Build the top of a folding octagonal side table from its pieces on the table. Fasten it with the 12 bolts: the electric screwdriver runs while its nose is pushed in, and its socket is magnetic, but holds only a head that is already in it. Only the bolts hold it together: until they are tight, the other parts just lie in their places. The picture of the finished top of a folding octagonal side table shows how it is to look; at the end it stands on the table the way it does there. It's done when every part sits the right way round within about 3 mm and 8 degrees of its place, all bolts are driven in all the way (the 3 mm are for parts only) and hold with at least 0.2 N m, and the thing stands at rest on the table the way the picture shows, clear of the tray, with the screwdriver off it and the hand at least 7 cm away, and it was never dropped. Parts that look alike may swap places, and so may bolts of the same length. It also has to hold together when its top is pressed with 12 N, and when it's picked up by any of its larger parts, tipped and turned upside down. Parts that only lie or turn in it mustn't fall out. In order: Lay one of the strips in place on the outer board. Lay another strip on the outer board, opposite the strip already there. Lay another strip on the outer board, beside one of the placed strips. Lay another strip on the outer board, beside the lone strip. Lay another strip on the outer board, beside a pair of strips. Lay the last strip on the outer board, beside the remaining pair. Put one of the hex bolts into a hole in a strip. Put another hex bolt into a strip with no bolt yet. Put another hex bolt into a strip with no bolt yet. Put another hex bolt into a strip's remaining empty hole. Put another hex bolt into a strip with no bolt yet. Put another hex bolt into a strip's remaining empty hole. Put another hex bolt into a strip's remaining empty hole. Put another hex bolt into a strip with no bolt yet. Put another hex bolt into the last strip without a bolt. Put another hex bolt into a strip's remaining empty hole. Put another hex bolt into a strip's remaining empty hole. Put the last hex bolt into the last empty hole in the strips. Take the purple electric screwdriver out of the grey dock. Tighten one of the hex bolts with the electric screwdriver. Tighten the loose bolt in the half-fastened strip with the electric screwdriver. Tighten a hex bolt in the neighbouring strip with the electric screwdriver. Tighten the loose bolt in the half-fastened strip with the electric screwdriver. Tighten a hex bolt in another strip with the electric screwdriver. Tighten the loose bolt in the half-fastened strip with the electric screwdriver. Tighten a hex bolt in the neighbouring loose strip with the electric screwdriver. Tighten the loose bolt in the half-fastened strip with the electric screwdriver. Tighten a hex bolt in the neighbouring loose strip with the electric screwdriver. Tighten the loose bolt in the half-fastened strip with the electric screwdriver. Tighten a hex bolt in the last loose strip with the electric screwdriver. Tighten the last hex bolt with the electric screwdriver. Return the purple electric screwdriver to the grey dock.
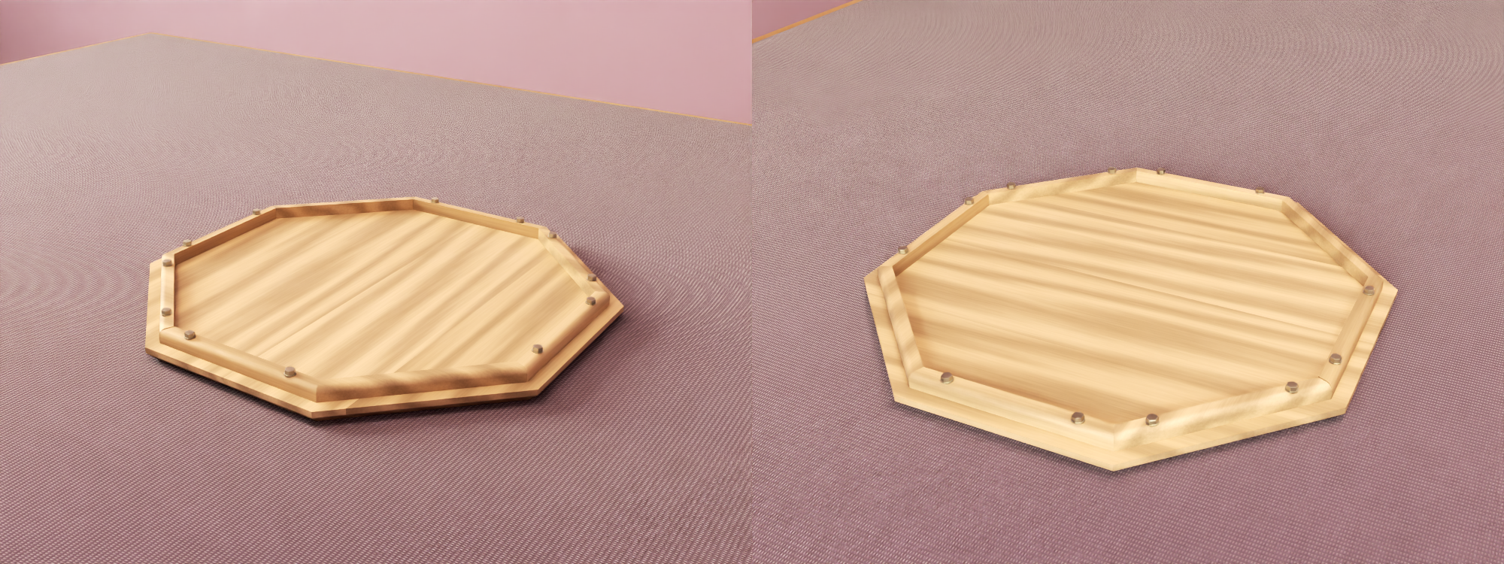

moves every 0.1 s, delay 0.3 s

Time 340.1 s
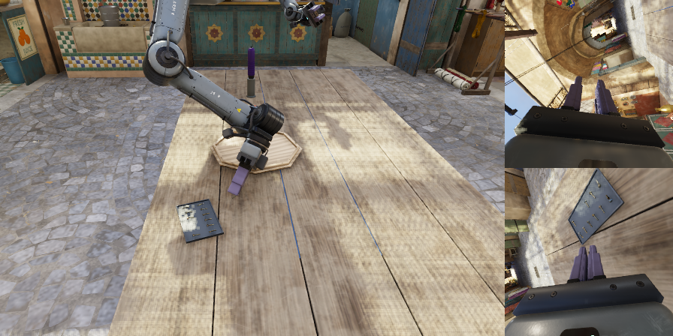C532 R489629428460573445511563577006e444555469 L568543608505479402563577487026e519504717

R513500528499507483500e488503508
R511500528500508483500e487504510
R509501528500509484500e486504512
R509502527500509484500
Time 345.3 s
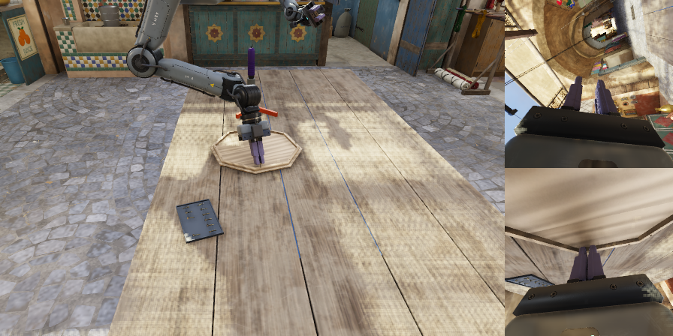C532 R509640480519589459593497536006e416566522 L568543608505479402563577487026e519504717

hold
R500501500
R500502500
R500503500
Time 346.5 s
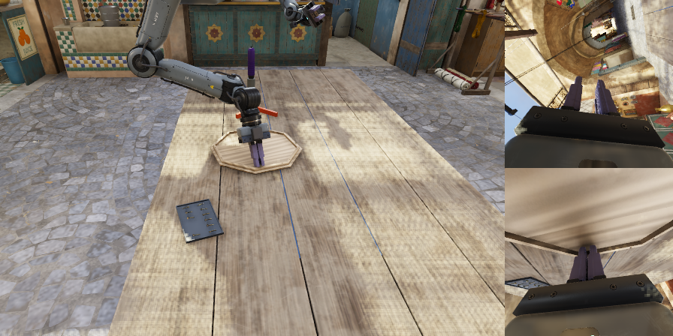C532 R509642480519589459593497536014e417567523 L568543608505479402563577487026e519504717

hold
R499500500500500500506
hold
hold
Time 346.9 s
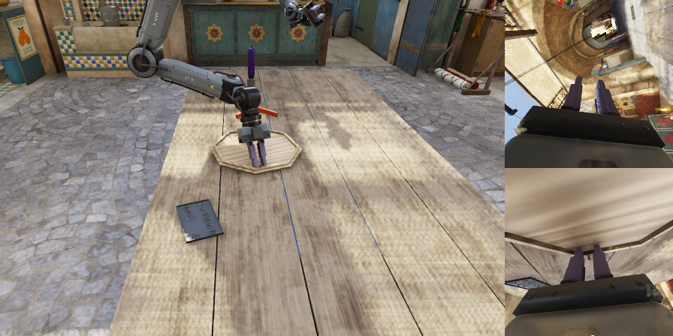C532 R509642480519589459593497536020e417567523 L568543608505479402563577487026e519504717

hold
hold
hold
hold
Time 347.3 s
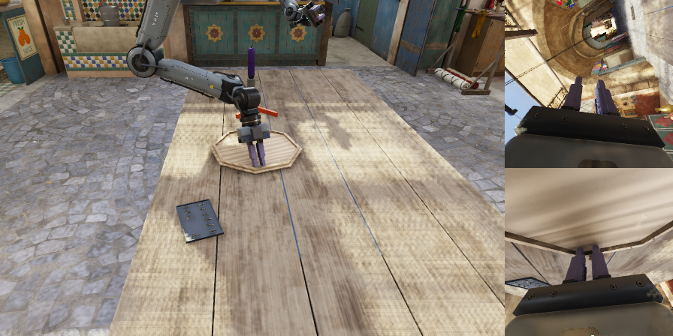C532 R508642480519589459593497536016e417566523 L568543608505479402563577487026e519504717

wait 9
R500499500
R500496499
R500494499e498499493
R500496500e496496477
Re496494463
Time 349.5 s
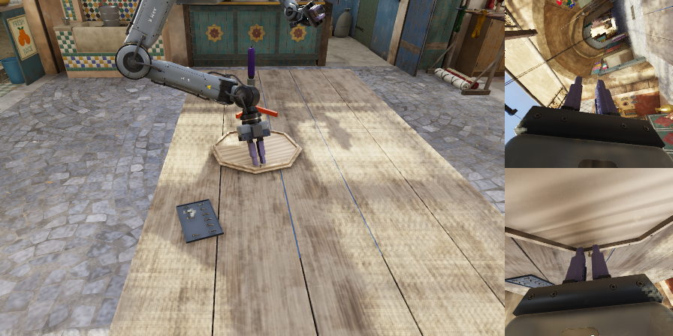C532 R509640480519589459593497536016e416560496 L568543608505479402563577487026e519504717

Re508488474
Re509488476
Re509488479
Re510488481
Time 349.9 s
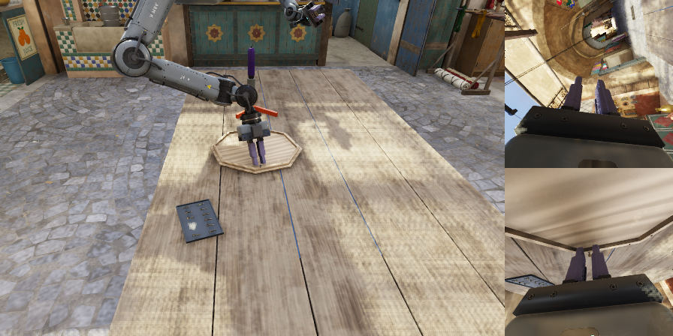C532 R509640480519589459593497536016e420555481 L568543608505479402563577487026e519504717

Re511489482
Re511490483
Re511490484
Re512490485
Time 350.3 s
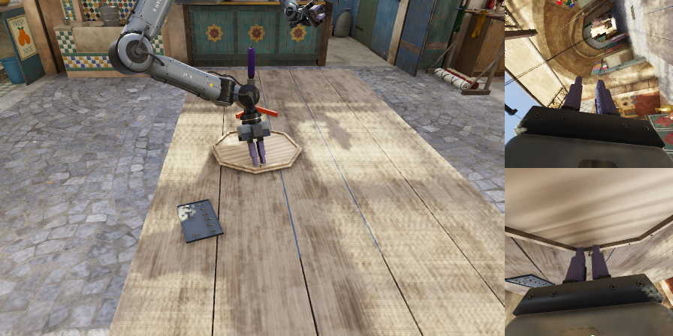C532 R508640480519589459593497536016e425549471 L568543608505479402563577487026e519504717

Re513491487
Re513491488
Re514491489
Re515492489
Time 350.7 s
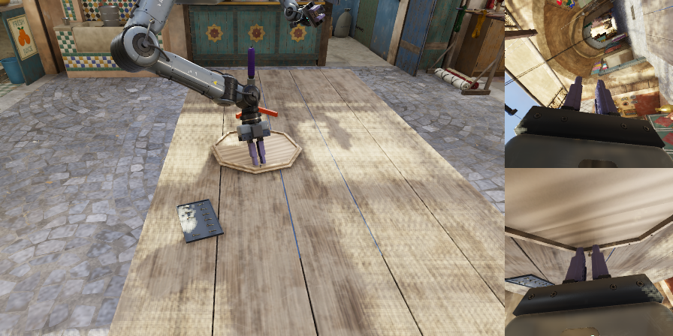C532 R509640480519589459593497536016e430544463 L568543608505479402563577487026e519504717

Re515493490
R499496499501499501494e507494494
R498489498502498503500
R495487496503495506500
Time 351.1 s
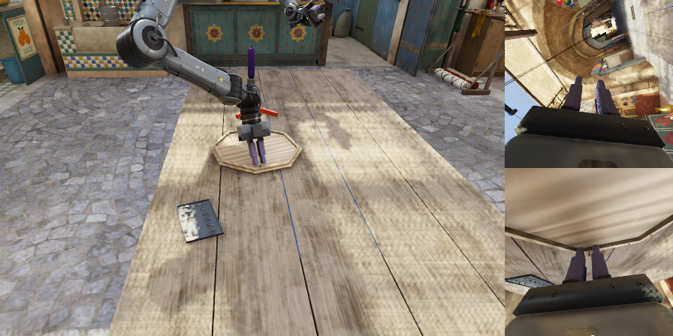C532 R509640480519589459593497536016e437540458 L568543608505479402563577487026e519504717

R492490493504492509504e480508512
R489492489504490511500
R487494487504489513500
R486496487505489514500
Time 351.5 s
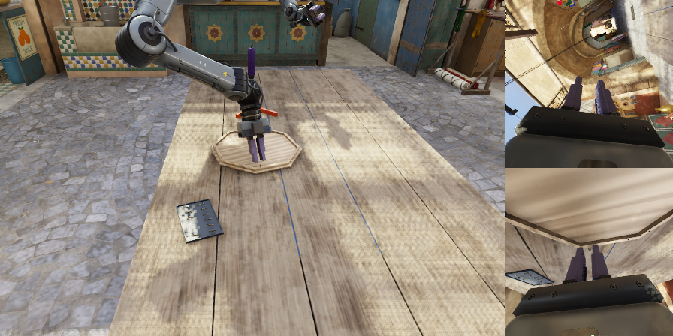C532 R508636479517591462592500540010e435539457 L568543608505479402563577487026e519504717

R487497487506489514500e511507501
R488498487505488514500e520495488
R488498485505488514500e524486481
R487500487506488514500e525482480
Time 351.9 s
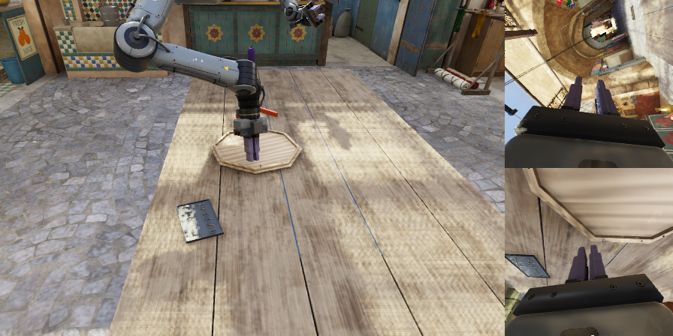C532 R502633474506595470583512555010e430544463 L568543608505479402563577487026e519504717

R486501487505488514500e524482482
R486501487505489514500e523484485
R487501487506489514500e521487488
R487501487506488513500e521487490
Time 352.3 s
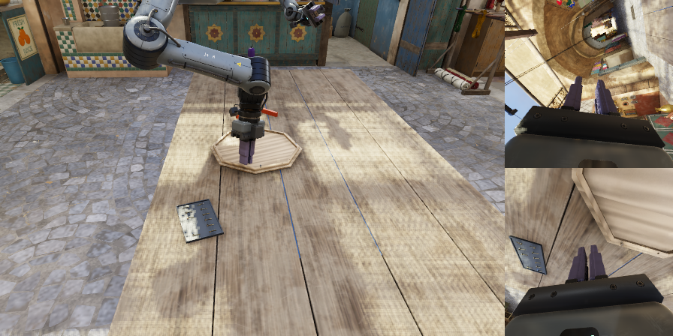C532 R496633469490597478567522570010e440539456 L568543608505479402563577487026e519504717

R487501487505488513500e523485490
R487501486505488513500e526485491
R488500486505489513500e526486493
R487500486506489513500e526488495
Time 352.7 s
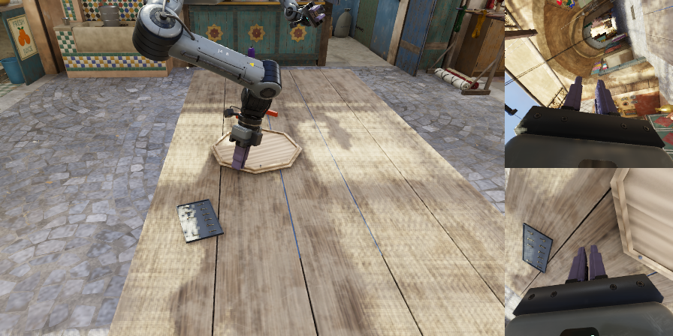C532 R490633463474595483548528583010e449532450 L568543608505479402563577487026e519504717

R487500485506488513500e526490497
R487500485505488514500e527492499
R487500486505489514500e527494501
R486501487505489513500e525496503
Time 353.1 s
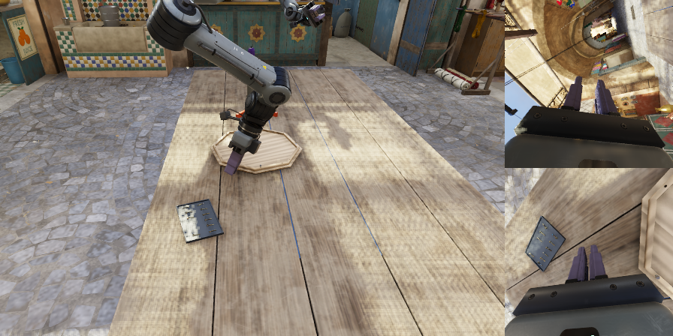C532 R484633457458589485527528592010e460526447 L568543608505479402563577487026e519504717

R485502487505488513500e524499505
R486504486505488513500e525503508
R488505485505488513500e525507510
R489506485505488513500
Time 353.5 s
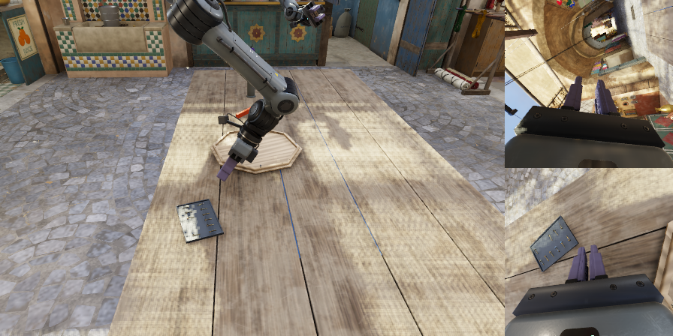C532 R478633450443581483504524597010e472523447 L568543608505479402563577487026e519504717

R488506485505488513500e521513514
R487506485505489513500
R490507486505489512500e518515516
R491507489504491510500
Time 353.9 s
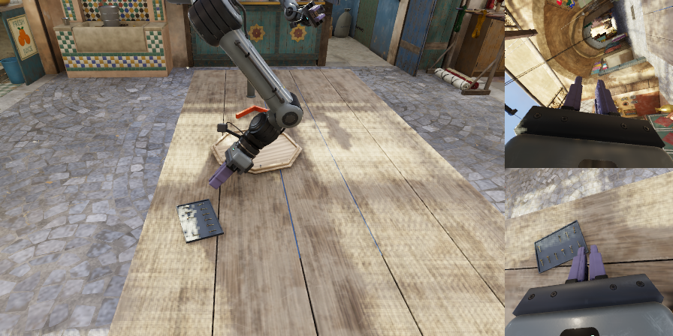C532 R472635443432570477482514597010e482526451 L568543608505479402563577487026e519504717

R495504493503494507500
R497502496501496504500e508504506
R499501498
R500501499
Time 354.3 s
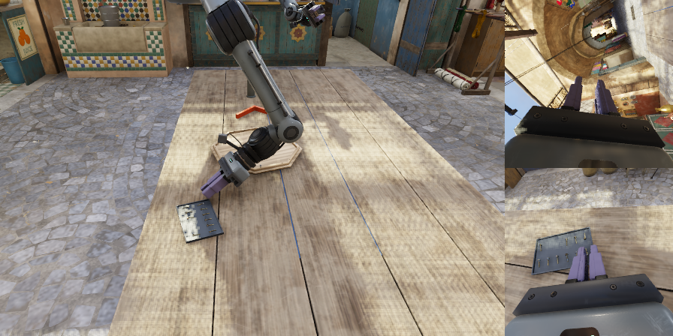C532 R467638437424558471465502594010e490532458 L568543608505479402563577487026e519504717

R499500499500500500500
hold
hold
hold
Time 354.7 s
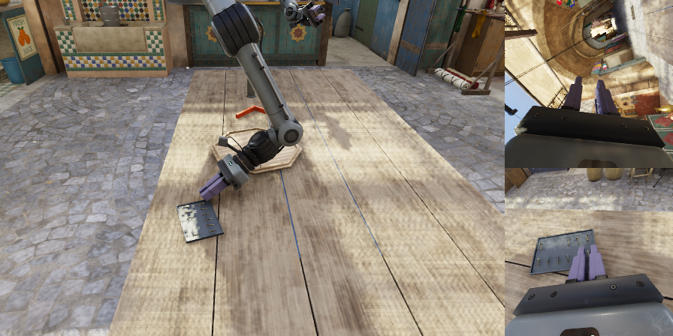C532 R466639436423556469462500592010e492533459 L568543608505479402563577487026e519504717

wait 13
R498500499501500501500
R494501497502501501500
R488501494504502501500
R483501492505503502500
R481501491505503502500
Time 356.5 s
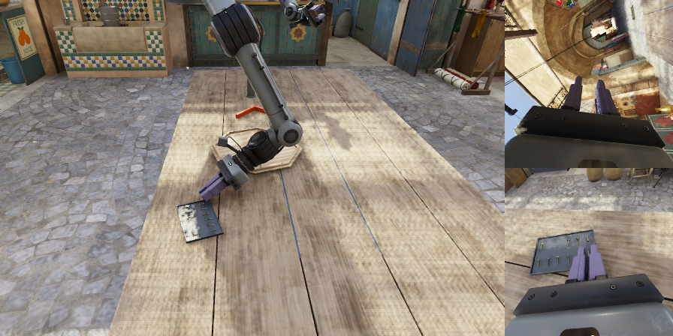C532 R466639436423556469462499592010e492533460 L568543608505479402563577487026e519504717

R482502492505503502500
R485502494504502501500
R490503496503502501500
R495505498
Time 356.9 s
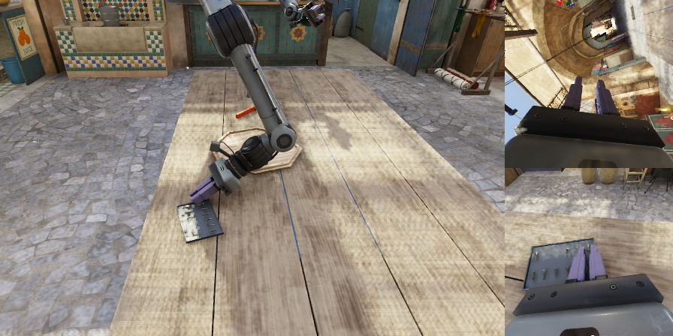C532 R459639433420555476466492594010e488533458 L568543608505479402563577487026e519504717

R498506500
R500505501
R500503500
hold
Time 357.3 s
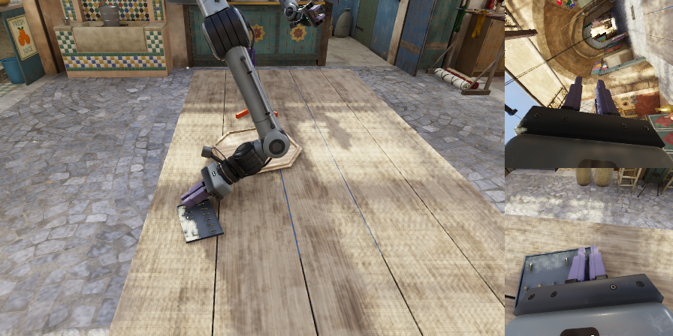C532 R454641431419555481469487594010e487535458 L568543608505479402563577487026e519504717

hold
R500500499500500500490
hold
hold
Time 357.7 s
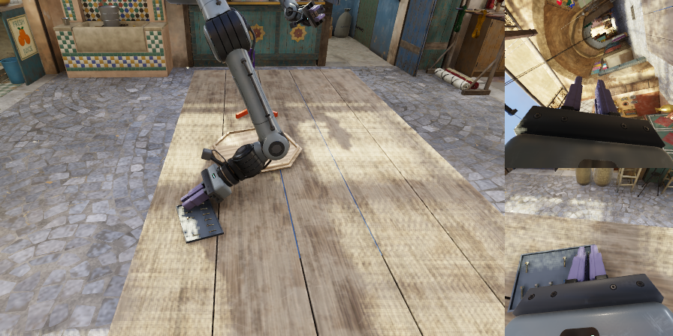C532 R454642431419555481469487594010e487536459 L568543608505479402563577487026e519504717

hold
hold
hold
hold
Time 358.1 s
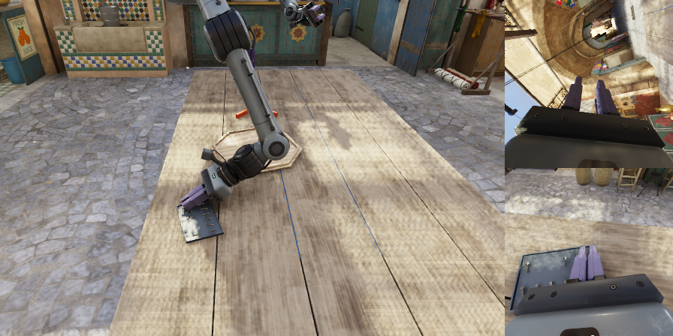C532 R454642431419555481469486594006e487536459 L568543608505479402563577487026e519504717

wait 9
R500498500
R500495500
R501489502500499498500e497483488
R505484505500498495500
R510484509500498492500
R515487515500497488500
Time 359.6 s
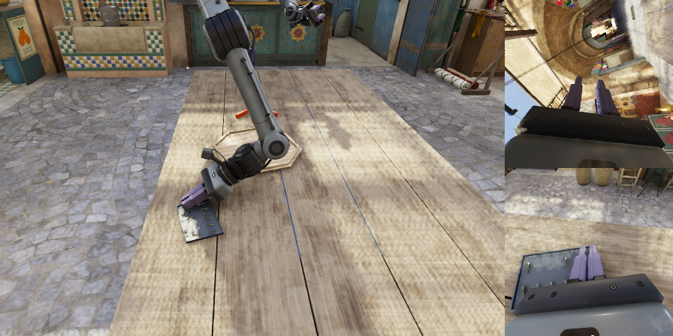C532 R454641431419555481469486594006e487535458 L568543608505479402563577487026e519504717

R520489521500497484500
R524491524500499482500
R526494526500500482500
R528497528500501482500
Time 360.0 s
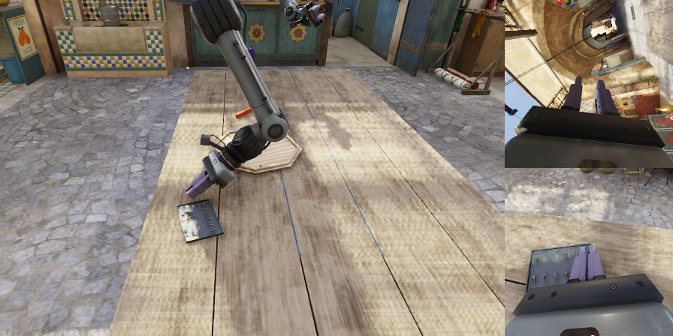C532 R458635435427565477463491593006e481522449 L568543608505479402563577487026e519504717

R529498528500503482500
R530498528501504482500
R531499527501504483500
R532500527500505483500
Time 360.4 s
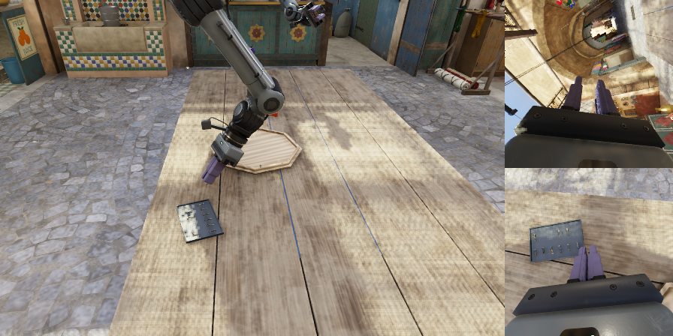C532 R471632447448582476462503592006e472513444 L568543608505479402563577487026e519504717

R533500527500506483500
R532500527501507483500
R532499526501508483500e501497499
R532498525501509484500
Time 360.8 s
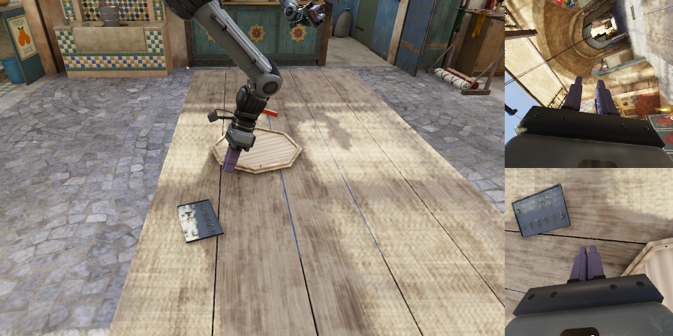C532 R485632459471593479470512595006e468510442 L568543608505479402563577487026e519504717

R532497524502509484500
R530498522502509485500
R528499520502510485500
R529501521503511485500
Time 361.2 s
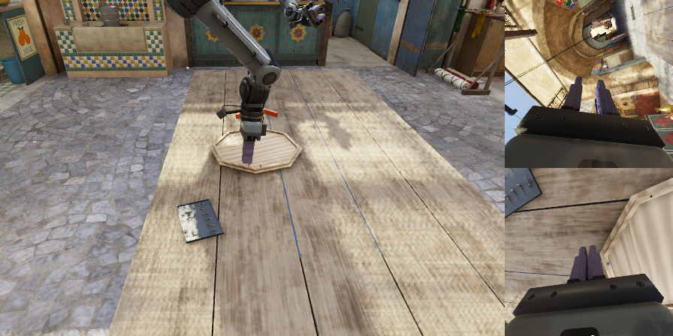C532 R500631471493598482486517598006e468509442 L568543608505479402563577487026e519505718

R527502520503511486500
R526502518503511486500
R525503518503512486500
R524504517504512487500
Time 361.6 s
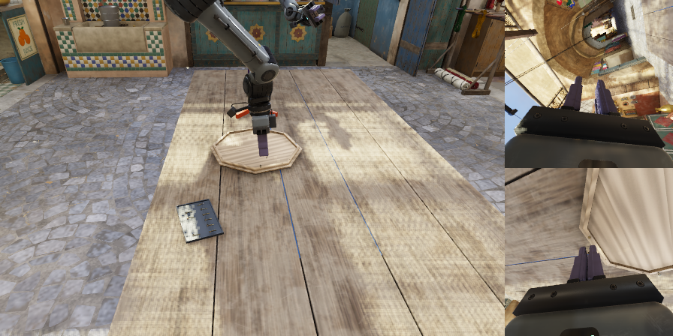C532 R514631480513598485505515599006e469511443 L568543608505479402563577487026e519505718

R522505515504512488500
R520505512504511489500
R516504509503509491500
R509503506502506494500
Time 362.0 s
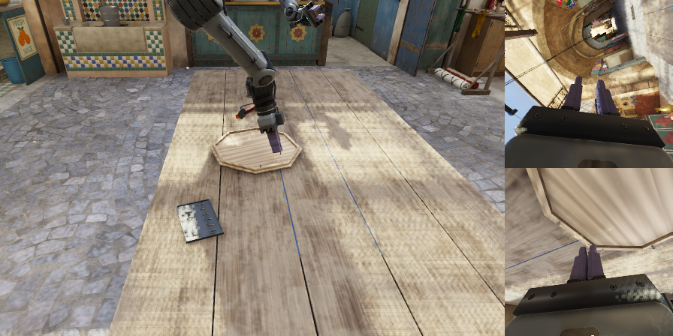C532 R525632488530594486525506597006e472516444 L568543608505479402563577487026e519505718

R504502503501503496500
R501501501501502498500
R501501500
hold
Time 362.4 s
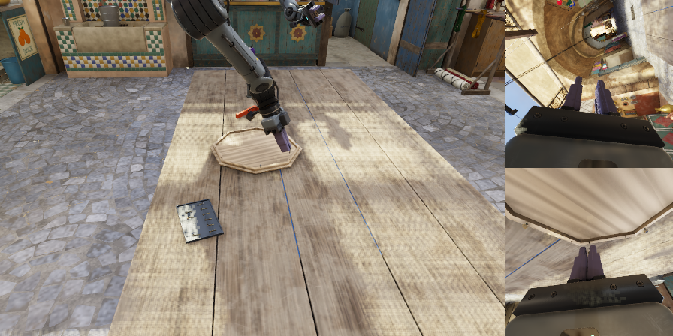C532 R532634493541590485539498592006e473520446 L568543608505479402563577487026e519505718

hold
hold
hold
hold
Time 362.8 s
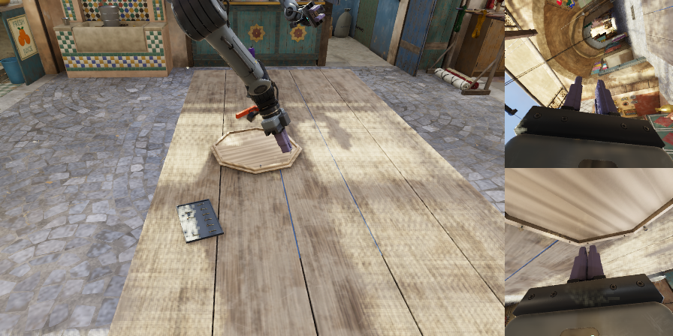C532 R533634493542589485541496591006e473521447 L568543608505479402563577487026e519505718

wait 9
R499503500
R499505500
R499505501e505501502
R500505501
R501505500
R499506500
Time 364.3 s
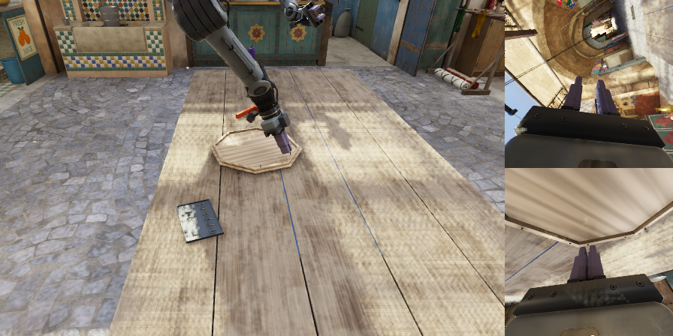C532 R533635493542589485541496591006e474522447 L568543608505479402563577487026e519505718

R498506500
R499504500
R500503500
R501502500
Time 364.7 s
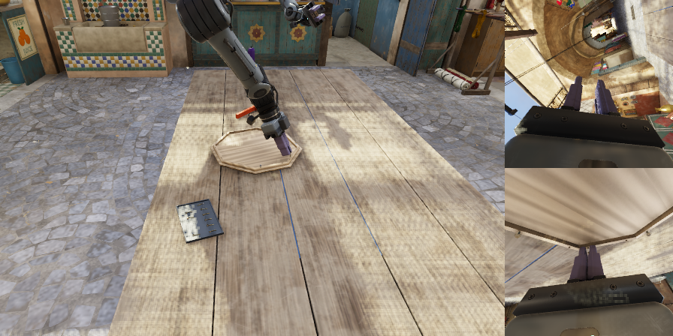C532 R533638493542589485541496591006e475522448 L568543608505479402563577487026e519504717

R500502500
hold
R500501500
R500501500
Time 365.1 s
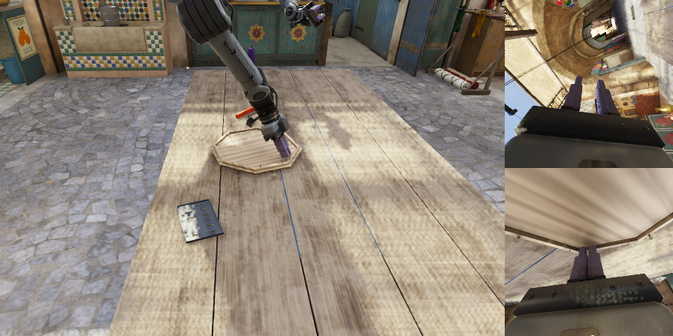C532 R532639493542589485541496591006e476523448 L568543608505479402563577487026e519504717

R500501500
R500501500
hold
R500501500
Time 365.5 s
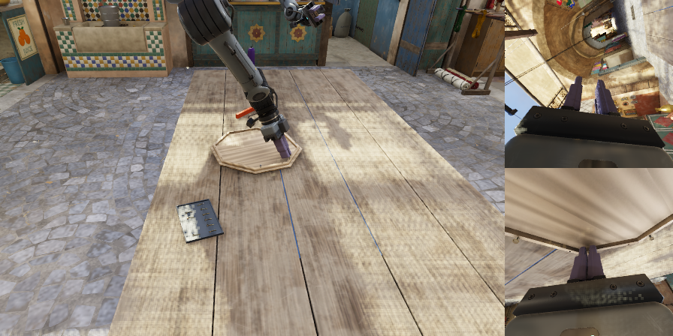C532 R532640493542589485541496591006e476524448 L568543608505479402563577487026e519504717

hold
R500501500
R500501500
R500502500
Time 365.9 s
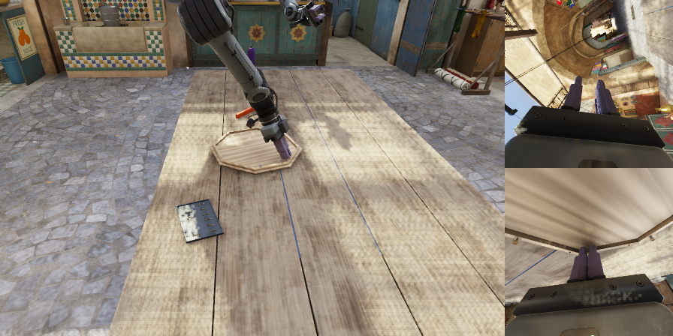C532 R532640493542589485541496591006e476524448 L568543608505479402563577487026e519504717

R499502500
R499502500
R499503499
R500503499
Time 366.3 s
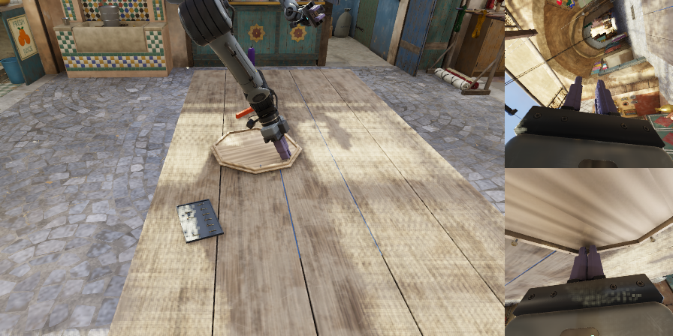C532 R532641493542589485541496591006e476524449 L568543608505479402563577487026e519504717

R500502500500500500514
R500501500500500500510
hold
hold
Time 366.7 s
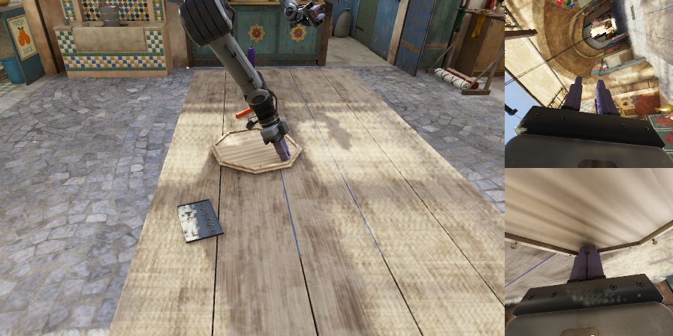C532 R532642493542589485541496591006e476525449 L568543608505479402563577487026e519504717

hold
hold
hold
hold
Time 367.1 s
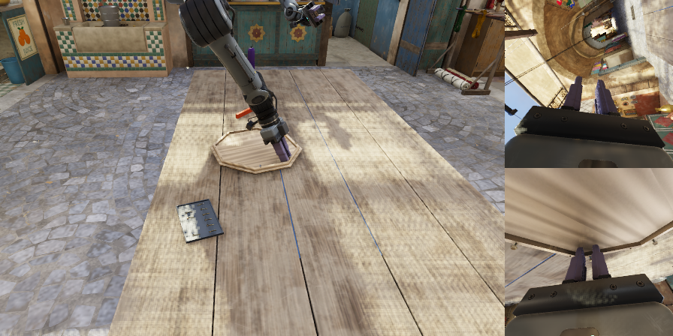C532 R532642493542589485541496591016e476525449 L568543608505479402563577487026e519504717

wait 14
R500498500
R499494500500500500494
R498489499500499501500
R496486497501498503500
R493486493503496506504
